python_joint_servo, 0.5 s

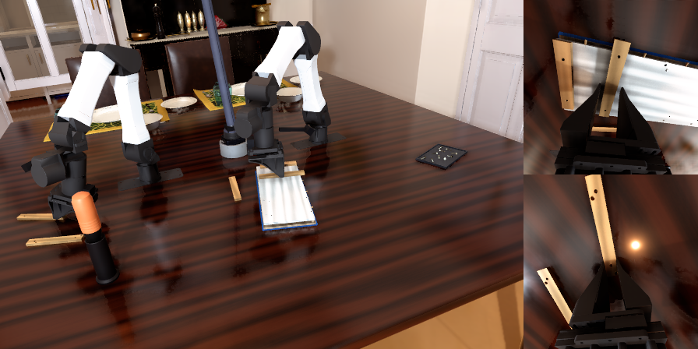R joints -49 -3 138 37 107 -113, 169 -559 14, -14 -28 -95, -89 45 0, 18. L joints 55 19 103 58 90 -53, 273 59 34, 0 -1 -100, 95 -30 1, 32. Camera 1188 -324 542, -84 29 -46, 36 93 -7
right.servo_j([-0.855, -0.047, 2.415, 0.651, 1.861, -1.979])
right.gripper.move(0.018)
left.servo_j([0.956, 0.325, 1.796, 1.012, 1.570, -0.921])
left.gripper.move(0.032)

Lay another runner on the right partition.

right.servo_j([-0.850, -0.088, 2.375, 0.738, 1.861, -1.970])
right.gripper.move(0.008)
left.servo_j([0.955, 0.319, 1.733, 1.086, 1.567, -0.903])
